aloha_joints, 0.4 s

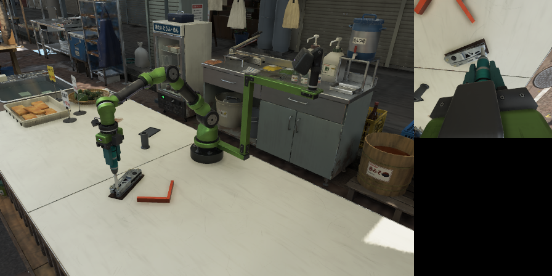R joints 13 36 20 72 -38 88 -127, 503 -4 176, 1 0 -100, 95 31 1, 31. Camera 954 982 785, -62 -64 -45, -72 69 1
[0.225, 0.622, 0.352, 1.262, -0.663, 1.537, -2.210, 0.33]

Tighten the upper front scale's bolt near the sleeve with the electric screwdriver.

[0.227, 0.626, 0.355, 1.270, -0.654, 1.523, -2.205, 0.00]
